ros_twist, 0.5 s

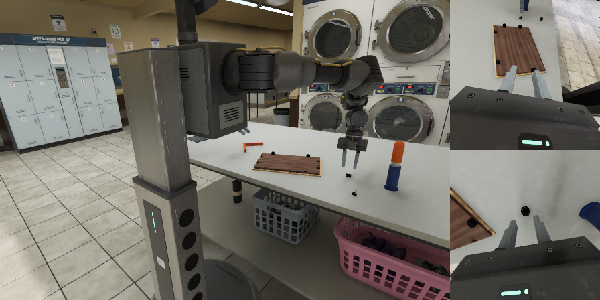R 565 -407 57, -14 -2 -99, 16 -99 -1, 34. L 500 109 156, 1 -87 -50, -100 -1 0, 34. Base. Camera -520 -654 492, 70 63 -32, 66 -75 -5

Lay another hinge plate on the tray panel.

right_twist: {linear: {x: -0.010, y: -0.007, z: -0.058}, angular: {x: 0.00, y: 0.00, z: 0.00}}
right_gripper: {position: 0.034}
left_twist: {linear: {x: 0.000, y: 0.000, z: 0.000}, angular: {x: 0.00, y: 0.00, z: 0.00}}
left_gripper: {position: 0.034}
cmd_vel: {linear: {x: 0.000, y: 0.000}, angular: {z: 0.000}}
